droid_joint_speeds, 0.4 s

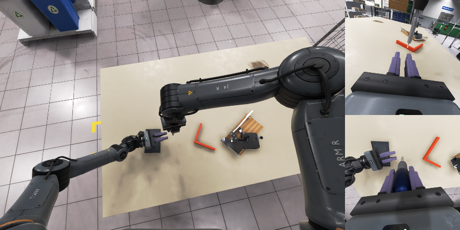R joints 98 7 -117 102 -64 2 -9, 402 -3 245, 1 0 -100, 23 -97 0, 35. L joints 32 33 -99 65 24 42 -131, 403 42 67, 25 -96 -11, -97 -26 2, 17. Torso joints 543. Base. Head 0 69. Camera 216 0 890, 36 0 -93, 0 -100 0

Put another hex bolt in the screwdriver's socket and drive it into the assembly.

[0.05, 0.52, -0.14, 0.33, 0.07, -0.14, 0.02, 1.00, 0.35, 0.33, -0.12, 0.58, -0.67, -0.57, 0.55, 0.79, 0.004, 0.000, 0.000, 0.000, 0.00, 0.00]
